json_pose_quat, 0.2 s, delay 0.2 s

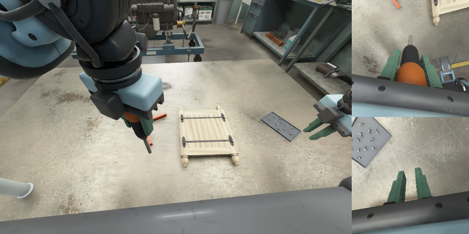R 374 -472 912, 0 0 -100, -100 5 0, 18. L 360 59 1048, 0 0 -100, -50 -87 0, 37. Base. Head -5 52. Camera 201 -7 1271, 61 -5 -79, -9 -100 0
{"right": {"position": [0.374, -0.472, 0.912], "rotation": [0.001, 0.688, -0.726, 0.002], "gripper": 0.018}, "left": {"position": [0.360, 0.059, 1.048], "rotation": [0.001, -0.967, 0.256, 0.001], "gripper": 0.037}, "base": [0.000, 0.000, 0.000], "head": [-0.087, 0.906]}

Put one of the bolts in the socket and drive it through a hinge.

{"right": {"position": [0.374, -0.471, 0.912]}, "left": {"position": [0.360, 0.059, 1.049], "rotation": [0.001, -0.966, 0.257, 0.001], "gripper": 0.000}, "base": [0.005, -0.061, 0.000]}
